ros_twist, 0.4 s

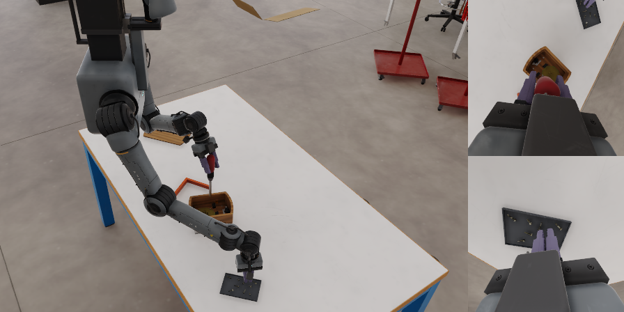R 490 -452 804, 0 -1 -100, 99 11 0, 8. L 358 -80 1048, 29 -31 -90, -73 -68 0, 39. Base. Camera 341 -1472 2277, 6 76 -64, 100 -6 3

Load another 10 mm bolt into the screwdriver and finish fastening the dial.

right_twist: {linear: {x: 0.000, y: -0.007, z: 0.000}, angular: {x: 0.04, y: 0.00, z: 0.01}}
right_gripper: {position: 0.009}
left_twist: {linear: {x: 0.000, y: 0.000, z: 0.000}, angular: {x: 0.00, y: 0.00, z: 0.00}}
left_gripper: {position: 0.000}
cmd_vel: {linear: {x: 0.000, y: 0.000}, angular: {z: 0.000}}
